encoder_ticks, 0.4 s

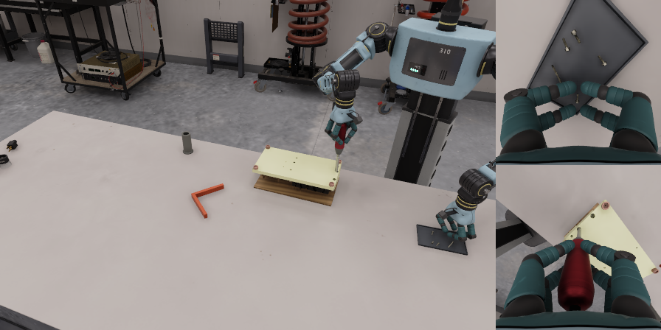R joints 55 22 -43 89 56 -115 71, 510 -129 233, -2 4 -100, 91 -42 -4, 7, tips 19 -12 128, 19 11 127, -19 11 128, -19 -11 128. L joints 49 52 -75 84 67 -68 91, 477 302 14, 2 -1 -100, -52 -85 0, 4, tips 19 10 109, 19 -10 109, -19 -10 109, -19 10 109. Torso joints 739. Base. Camera 1567 343 929, -62 -52 -59, -65 76 0
2677,2294,1555,3059,2684,734,2851,7,19,-12,128,19,11,127,-19,11,128,-19,-11,128,2611,2642,1193,3007,2809,1270,3087,4,19,10,109,19,-10,109,-19,-10,109,-19,10,109,739,0,0,2048

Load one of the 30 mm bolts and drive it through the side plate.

2677,2292,1554,3062,2684,730,2856,0,18,-8,126,21,1,123,-17,3,125,-17,-1,123,2611,2642,1193,3009,2809,1270,3087,4,19,10,109,19,-10,109,-19,-10,109,-19,11,109,739,0,0,2048
